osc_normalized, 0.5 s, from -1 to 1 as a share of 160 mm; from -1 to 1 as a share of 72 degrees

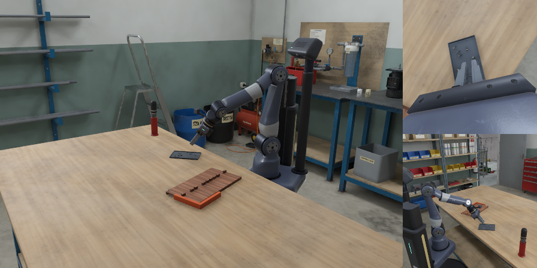R 297 -319 71, 19 -56 -80, -94 -33 0, 11. Base. Camera 1806 550 660, -84 -46 -30, -48 88 0

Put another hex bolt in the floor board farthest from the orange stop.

[0.006, -0.024, -0.100, -0.003, -0.001, 0.003, 0.80, 0.000, 0.000, 0.000]
